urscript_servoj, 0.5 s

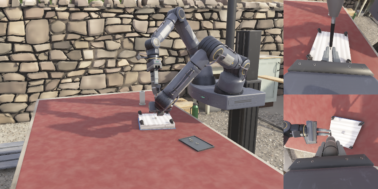R joints -32 43 -6 88 4 45 22, 488 67 241, 7 35 -94, 5 -94 -34, 36. L joints 26 61 12 80 26 64 47, 500 133 96, -14 -85 -51, -99 17 -1, 9. Torso joints 546. Base. Camera 980 1454 531, -28 -93 -24, -96 29 -2
servoj([-0.5616, 0.7503, -0.1102, 1.5427, 0.0666, 0.7901, 0.3909]) # right
rq_move(172) # right
servoj([0.4476, 1.0727, 0.2050, 1.3889, 0.4498, 1.1108, 0.8260]) # left
rq_move(233) # left
set_torso([0.546])
set_base([0.000, 0.000, 0.0000])

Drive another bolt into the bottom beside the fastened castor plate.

servoj([-0.7226, 0.8471, -0.1456, 1.3935, -0.0541, 0.9640, 0.4508]) # right
rq_move(255) # right
servoj([0.3961, 0.8364, 0.0357, 1.5160, 0.3722, 1.0892, 1.0583]) # left
set_base([0.000, 0.000, -0.0002])
